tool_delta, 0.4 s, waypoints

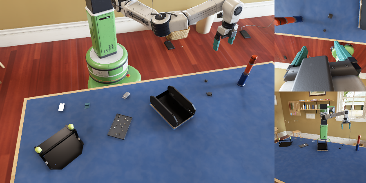R 475 754 1003, 8 100 3, -88 8 -46, 94. Base. Camera 1819, 0 75 66, 100 0 0

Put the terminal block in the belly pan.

R508523502490500529500
